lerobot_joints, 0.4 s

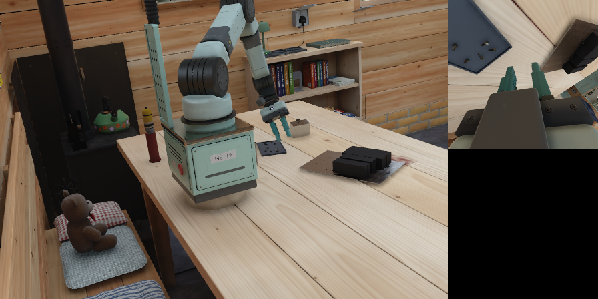R joints -47 59 -3 98 -29 51 16, 353 195 70, 2 -56 -83, 78 -51 36, 30. Camera -417 -1296 622, 32 89 -33, 92 -37 -11
{"j1.pos": -46.9, "j2.pos": 58.7, "j3.pos": -2.6, "j4.pos": 98.1, "j5.pos": -28.5, "j6.pos": 51.4, "j7.pos": 16.4, "grip.pos": 32}

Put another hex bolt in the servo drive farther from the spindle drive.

{"j1.pos": -55.6, "j2.pos": 65.1, "j3.pos": 0.2, "j4.pos": 89.2, "j5.pos": -38.7, "j6.pos": 62.9, "j7.pos": 1.0, "grip.pos": 32}
